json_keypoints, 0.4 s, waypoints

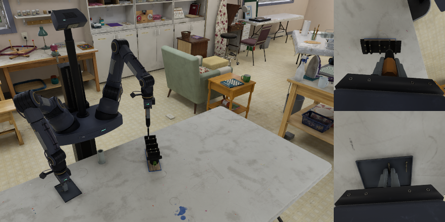R 425 -291 18, 0 0 -100, -99 -11 0, 7. L 422 267 300, 0 0 -100, -86 50 0, 28. Base. Camera 1550 -423 1081, -70 52 -50, 59 81 1
{"right": {"points": [425.1, -290.3, 137.6, 438.5, -289.1, 17.5, 411.4, -292.2, 17.6]}, "left": {"points": [422.5, 267.2, 420.0, 401.5, 279.4, 300.1, 442.7, 255.3, 299.9]}, "base": [0.0, 0.0, 0.000]}

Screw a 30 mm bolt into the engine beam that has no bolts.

{"right": {"points": [424.9, -290.8, 134.7, 439.1, -289.5, 14.7, 410.6, -292.7, 14.7]}, "left": {"points": [422.0, 267.0, 418.3, 413.0, 272.2, 298.4, 430.2, 262.1, 298.3]}}
